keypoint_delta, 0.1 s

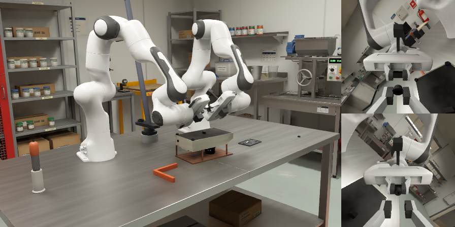R 147 292 1576, 76 0 65, 46 -71 -53, 21. L 184 292 1608, -75 0 -66, -46 71 53, 15. Camera 1297, -1 19 98, 100 3 0

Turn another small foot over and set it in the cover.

R512501510500500500500500500 L500500500507490492493510508
